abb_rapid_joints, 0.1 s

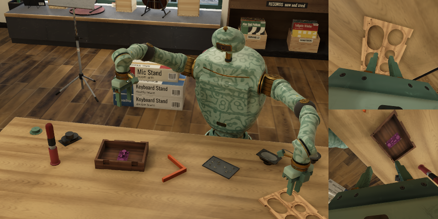R joints 141 27 -117 48 -107 127 -116, 658 -309 278, 0 0 -100, 100 -5 0, 64. L joints 119 44 -108 41 -111 108 -163, 657 493 98, 0 -1 -100, -84 55 -1, 30. Torso joints 156. Base. Camera 1856 582 1089, -75 -43 -50, -50 87 1
T_ROB_R: MoveAbsJ [140.7,27.5,-117.0,47.6,-107.1,127.3,-116.2], vmax, fine, tool0;
T_ROB_R: g_MoveTo 64.4;
T_ROB_L: MoveAbsJ [118.6,44.4,-108.0,40.7,-111.1,107.5,-162.6], vmax, fine, tool0;
T_ROB_L: g_MoveTo 30.0;
Set_torso [155.7];
Set_base [0.0,0.0,0.0];

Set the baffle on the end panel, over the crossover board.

T_ROB_L: MoveAbsJ [118.2,44.5,-107.9,40.6,-111.0,107.1,-162.5], vmax, fine, tool0;
